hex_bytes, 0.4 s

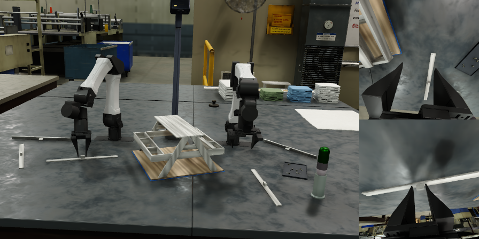R -406 569 1429, 11 88 -45, 97 0 24, 30. L 266 478 1344, 1 100 1, 100 -1 -5, 75. Camera 589, 1 27 96, 100 -3 0

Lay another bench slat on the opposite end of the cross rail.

800800800800800800BD5800800800800800800000
